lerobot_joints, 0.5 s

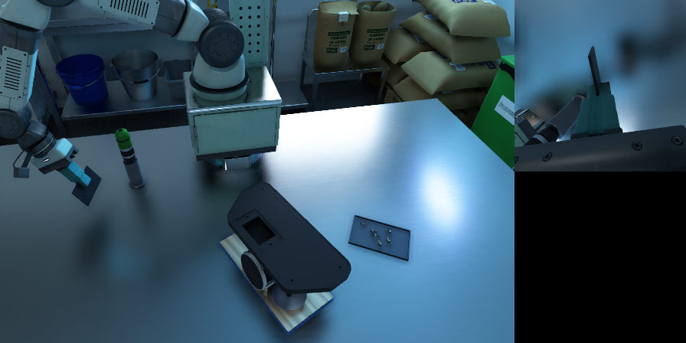R joints 80 56 6 96 9 51 110, 147 -425 842, 11 43 -89, -20 -87 -45, 2. Camera 883 -113 1517, -70 16 -69, 20 98 2
{"j1.pos": 80.5, "j2.pos": 56.4, "j3.pos": 6.3, "j4.pos": 96.4, "j5.pos": 8.8, "j6.pos": 51.3, "j7.pos": 110.4, "grip.pos": 2}

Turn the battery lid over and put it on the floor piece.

{"j1.pos": 55.8, "j2.pos": 44.3, "j3.pos": -8.3, "j4.pos": 121.1, "j5.pos": 6.6, "j6.pos": 9.8, "j7.pos": 125.3, "grip.pos": 0}
